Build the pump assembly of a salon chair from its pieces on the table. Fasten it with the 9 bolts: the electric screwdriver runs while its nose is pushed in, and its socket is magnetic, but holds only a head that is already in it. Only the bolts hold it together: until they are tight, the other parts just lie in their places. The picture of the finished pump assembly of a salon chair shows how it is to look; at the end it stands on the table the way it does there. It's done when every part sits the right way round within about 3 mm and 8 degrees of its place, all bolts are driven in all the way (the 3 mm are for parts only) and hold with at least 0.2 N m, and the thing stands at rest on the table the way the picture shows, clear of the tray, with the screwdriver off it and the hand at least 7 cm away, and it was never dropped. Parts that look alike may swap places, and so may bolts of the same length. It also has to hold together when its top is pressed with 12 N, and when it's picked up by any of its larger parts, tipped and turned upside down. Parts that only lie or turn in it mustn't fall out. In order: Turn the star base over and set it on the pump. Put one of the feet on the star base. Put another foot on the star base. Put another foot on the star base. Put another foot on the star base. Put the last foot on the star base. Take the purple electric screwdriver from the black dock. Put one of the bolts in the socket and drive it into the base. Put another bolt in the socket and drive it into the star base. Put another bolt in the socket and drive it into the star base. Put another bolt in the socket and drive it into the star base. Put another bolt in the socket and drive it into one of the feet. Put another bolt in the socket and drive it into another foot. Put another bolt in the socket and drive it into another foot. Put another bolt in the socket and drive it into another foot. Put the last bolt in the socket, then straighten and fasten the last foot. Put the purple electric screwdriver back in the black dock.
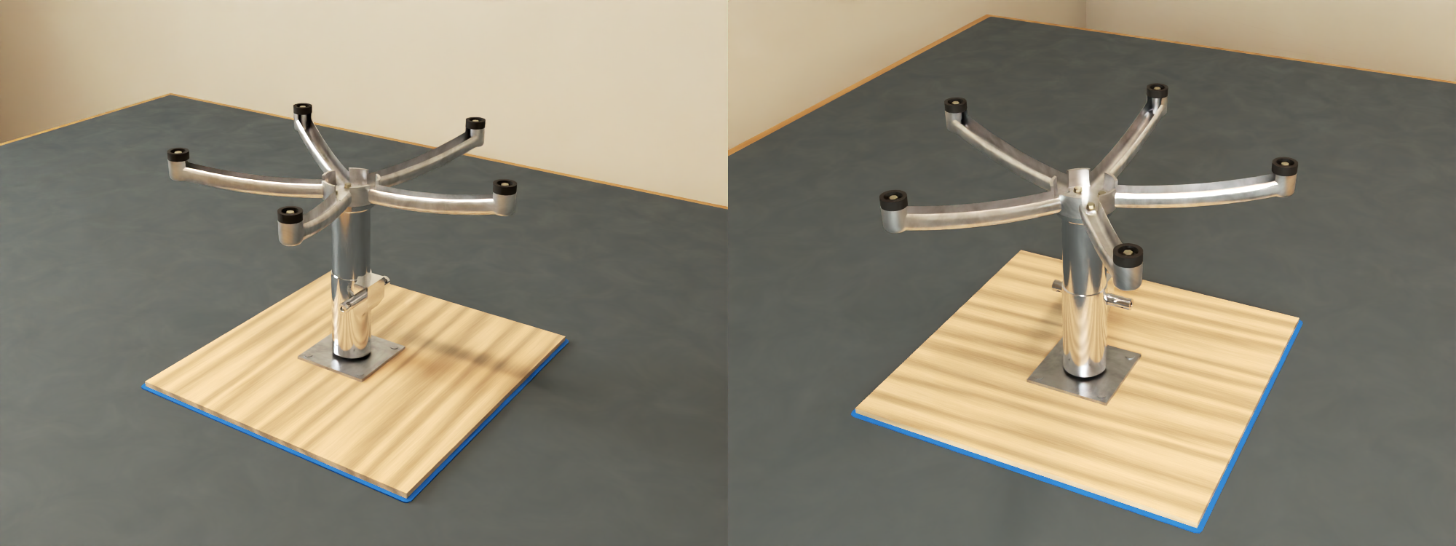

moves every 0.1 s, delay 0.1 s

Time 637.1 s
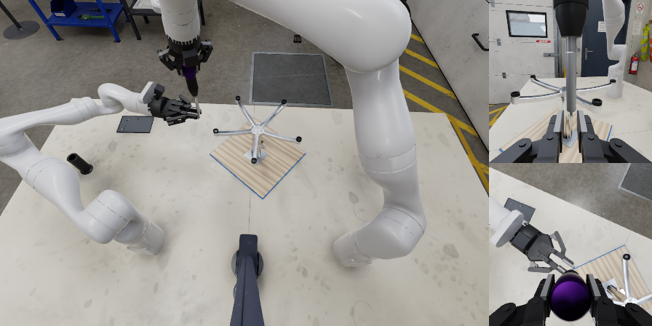C560 R462606387486593534593501537036e545548329 L460650387597500476476498403015e331634348

R507492502 L483508506487499508500
R514492503 L482509508483498512500
R527494507500501500500 L480510509479497515500
R536495508500502500500 L479510510476497517500
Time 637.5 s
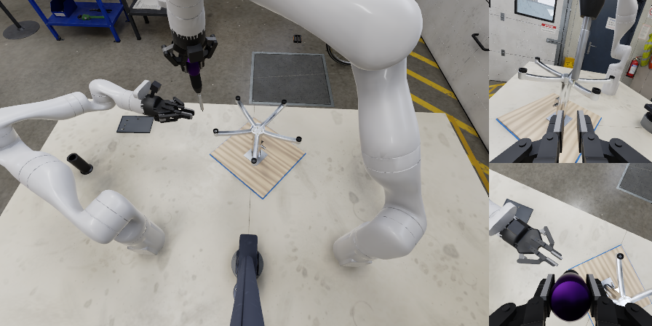C560 R467604388486593535593501537036e547547329 L452654390597509478480475405015e331625346

R544495511500504500500 L479511510475496517500
R547496511499506500500 L479510511475494517500
R549498512499509500500 L476511512475493518500
R549498511499510500500 L475511512476492518503
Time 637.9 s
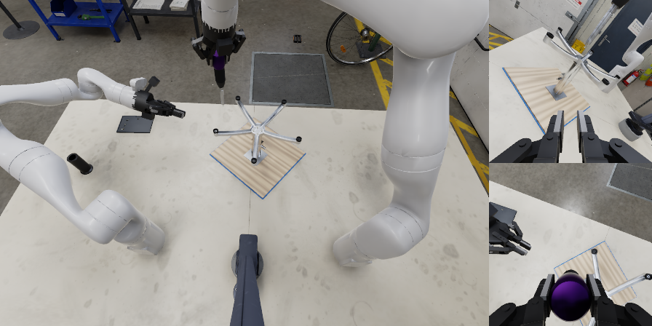C560 R486603392488593535596501530036e561540325 L442659394594526478499439421015e335606347

R549498510500511499500 L475513511476491517503e515470505
R550498511500512499500 L474513512476489517503
R549499511500512500500 L473513513477488517495
R549499511500512500500 L472512514478488517494
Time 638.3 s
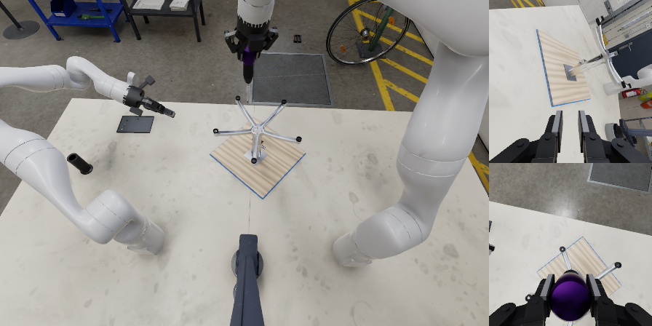C560 R507602396494593537599501513036e572536320 L431664399588542480528418450018e342593349

R549501511500513499500 L472513514478486517500
R549503512500513499500 L473512513479485517500
R544505510500511500500 L472513513480484517500
R537505509501508500500 L471513513480483516500
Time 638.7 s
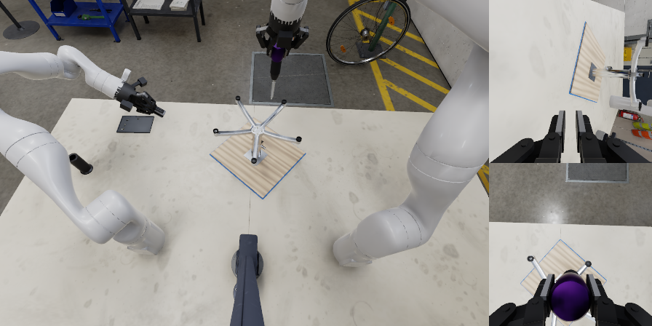C560 R528603401501593537600501495036e580533314 L418669405580558482556418486012e350583352

R526506506500505500500 L471513514481482516500
R517504503 L471513514482481516503
R509501501 L472513513483481516503
R503500500 L472514512483480516497
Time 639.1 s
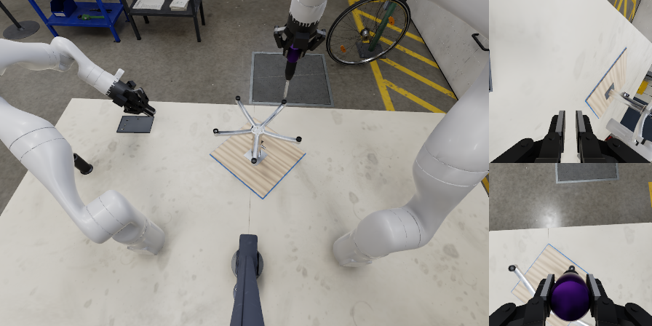C560 R538606403503593537599501489036e583532311 L406674411569570484572435525012e358578356

L473513512484478516500
L473513512485477516500
L474512512487477516500
L476512512488477515500
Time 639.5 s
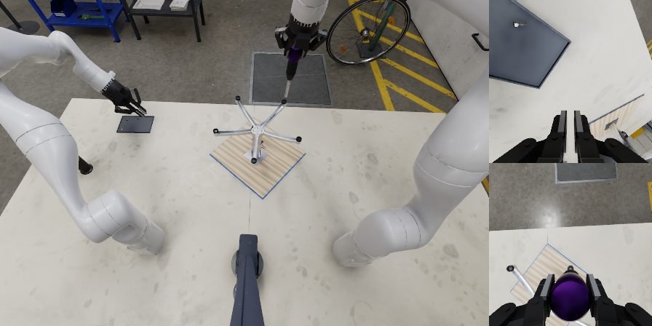C560 R539606403504593537599501488036e584532311 L394680416556582487569462562008e365575361

L477512511488476514500e514496508
L477512510489476514500
L479511510491476514500
L482510509492475514500e525492510
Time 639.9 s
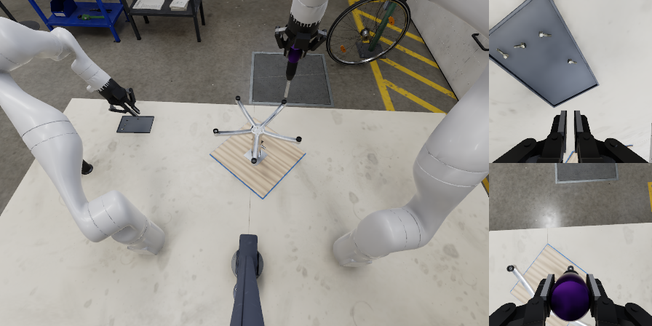C560 R539606403504593537599501488036e583532311 L385685421542590490547487587008e371574364

L483510508493474513500e531492512
L484510508494474513500e537493515
L484509507495474513500e537495514
R500499500501500500500 L488508506496474513500e537496513
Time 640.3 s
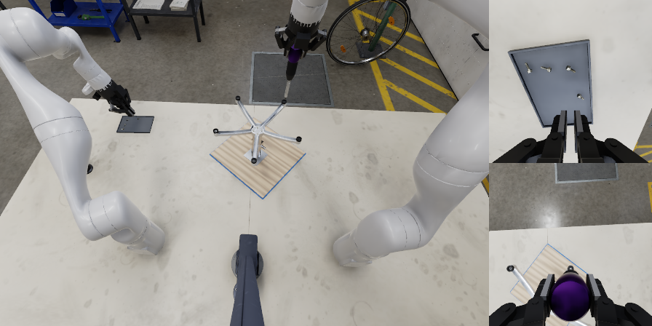C560 R539606403504593537599501488036e583532311 L378689424527596494511503599008e383571369

L489507505497474513500e537497512
R500499500 L492508504498474512500e537499511
L492507503499475511500e538501511
L495506502500477510500
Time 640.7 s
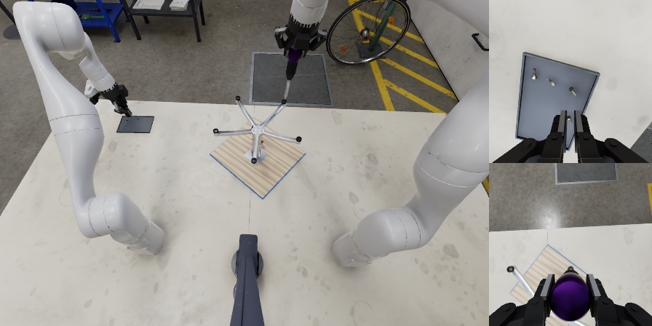C560 R539606403504592538599501488036e583531310 L374692427511599498471505596008e399570374

L497505501500480509500
L498504501500486506500
L498502501500491504500
hold
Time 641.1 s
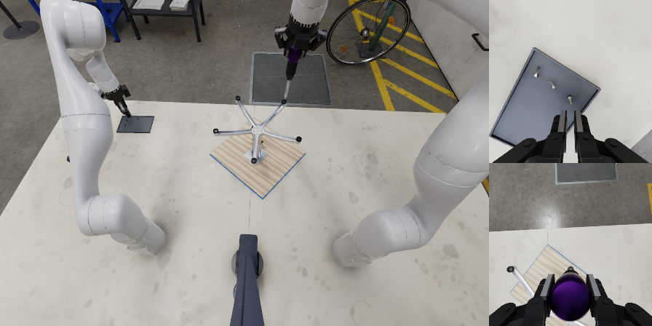C560 R539606403504592538599501488036e583531310 L372694428501600500447500585008e410570377

hold
hold
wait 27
R500500500
R500501500
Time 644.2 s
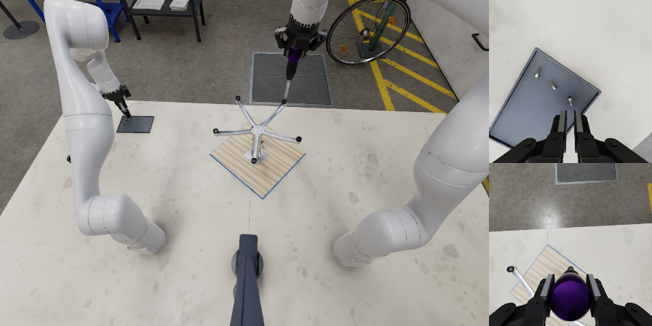C560 R539606403504592538599501488036e584531310 L372694428500600500445500584008e412571377

R500502500
R500504500
R499505500
R499505500
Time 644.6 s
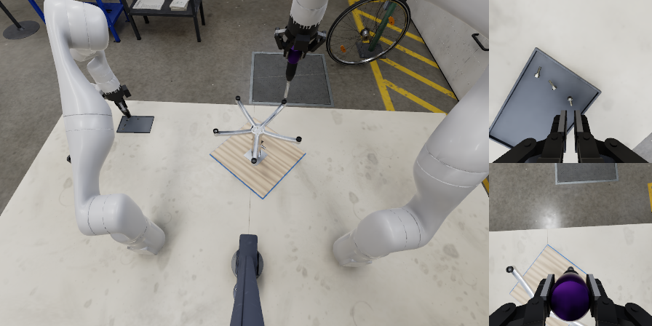C560 R539607403504592538599501488036e584531310 L372694428500600500445500584008e412571377

R500504500
R500503500
R500502500
R500501500
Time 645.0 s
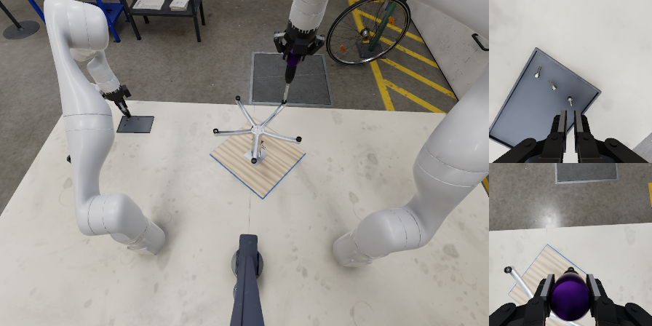C560 R538609403504592538599501488036e583532311 L372694428500600500445500584008e412571377

R500501500
hold
R500500500
R500500499
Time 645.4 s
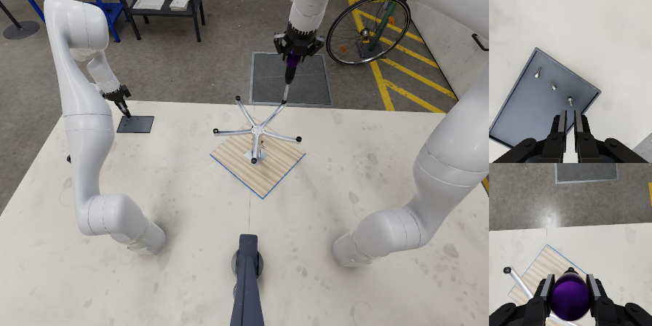C560 R538610404504592538599501488036e583532311 L372694428500600500445500584008e412571377

R500501499
hold
R500500500
R500501500
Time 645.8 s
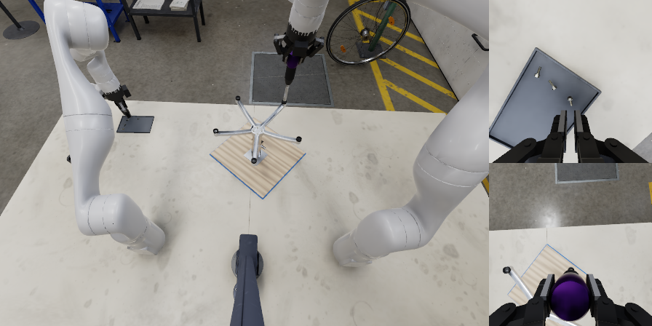C560 R538611403504592538599501488036e584532311 L372694428500600500445500584008e412571377

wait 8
R500500500
hold
hold
hold
hold
hold
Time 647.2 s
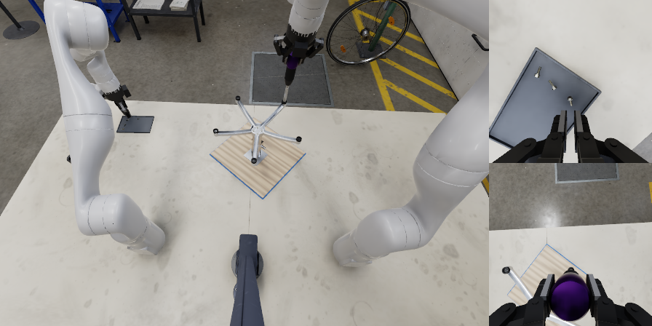C560 R538612403504592538599501488036e584532311 L372694428500600500445500584008e412571377

hold
hold
R500498499
hold
hold
R500500500
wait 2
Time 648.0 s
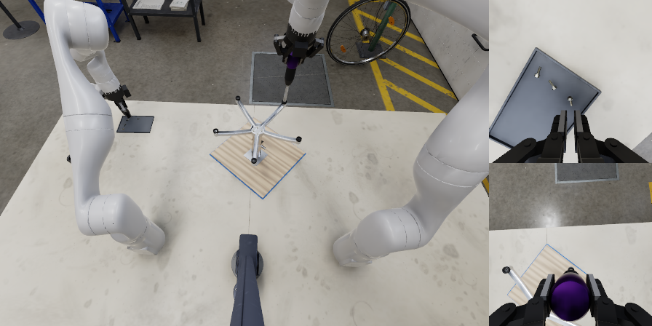C560 R538611403504592538599501488036e584532311 L372694428500600500445500584008e412571377

R500500500
R500501500
hold
hold
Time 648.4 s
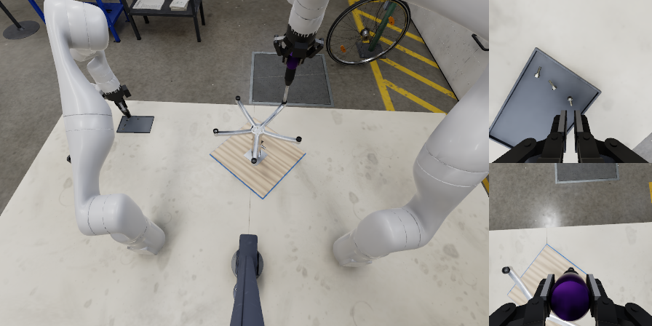C560 R538612403504592538599501488036e584532311 L372694428500600500445500584008e412571377

hold
hold
hold
hold
hold
hold
R500501500
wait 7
R501501499
R502502498
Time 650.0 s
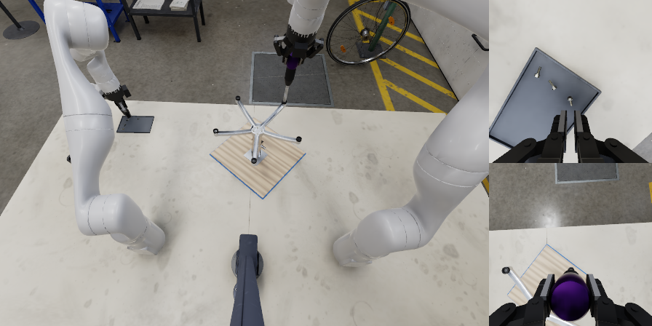C560 R538612403504592538599501488036e584532311 L372694428500600500445500584008e412571377

hold
hold
R500501500
hold
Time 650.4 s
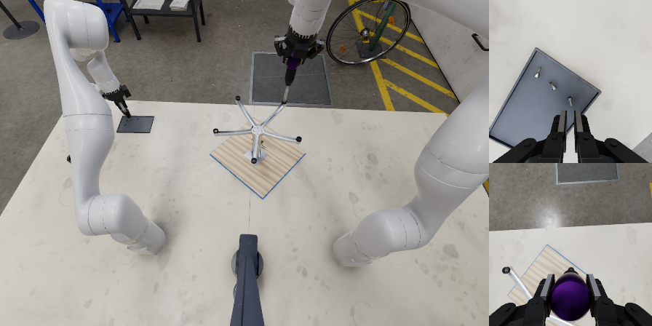C560 R539612403503592539599502488036e584531309 L372694428500600500445500584008e412571377

R500501500
R500501500
hold
hold
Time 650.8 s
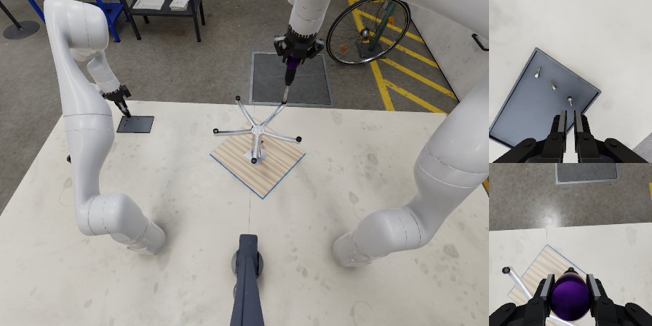C560 R539612403503592539599501488036e584531310 L372694428500600500445500584008e412571377

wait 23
R500501500
R498501500
R497502500
R497502500
hold
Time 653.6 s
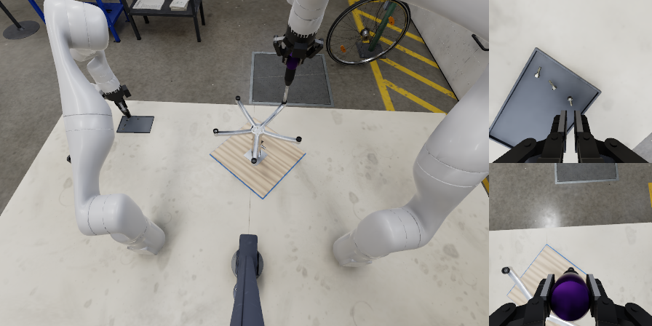C560 R538612403504592539599500488036e583532311 L372694428500600500445500584008e412571377

R500501500
R501501500
hold
hold
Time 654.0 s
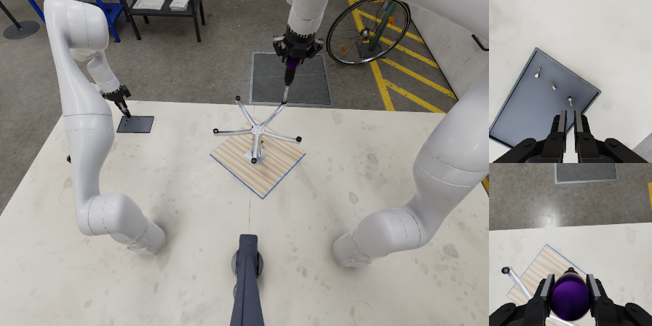C560 R538612403504592538599501488036e583532311 L372694428500600500445500584008e412571377

hold
hold
hold
R500501500
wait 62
L498500500500498500503
L495500500500495500500
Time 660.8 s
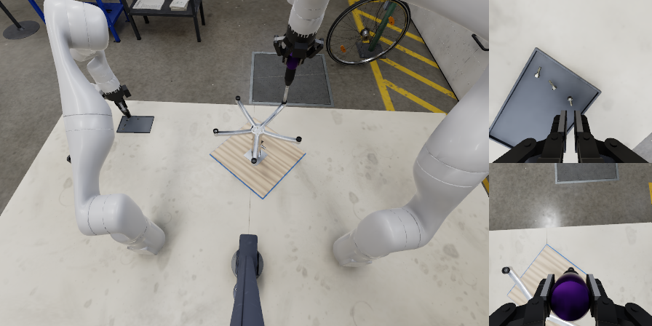C560 R538612403504592538599501488036e584532311 L372694428500600500445500584008e412571377

L492500500500493500508
L490502500500491500500
L490504500500490500500
L492505499500492500500
